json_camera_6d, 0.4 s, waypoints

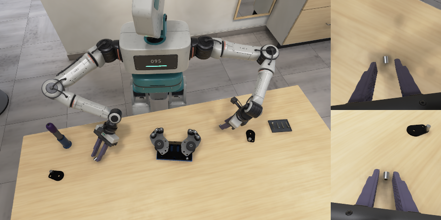R -362 245 1142, -45 84 30, -76 -54 36, 29. L 332 81 1214, -25 32 92, 67 -63 40, 39. Base. Camera 1114, -1 -54 -84
{"right": {"position": [-0.362, 0.245, 1.142], "rotation": [-0.461, 0.068, -0.885, -0.762, -0.541, 0.355], "gripper": 0.029}, "left": {"position": [0.332, 0.081, 1.214], "rotation": [-0.700, -0.712, 0.056, 0.669, -0.627, 0.398], "gripper": 0.039}, "base": [0.000, 0.000, 0.000]}

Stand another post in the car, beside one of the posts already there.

{"right": {"position": [-0.363, 0.249, 1.150], "rotation": [-0.466, 0.073, -0.882, -0.762, -0.540, 0.358], "gripper": 0.026}, "left": {"position": [0.332, 0.081, 1.214], "rotation": [-0.700, -0.712, 0.056, 0.669, -0.627, 0.398], "gripper": 0.039}, "base": [0.000, 0.000, 0.000]}
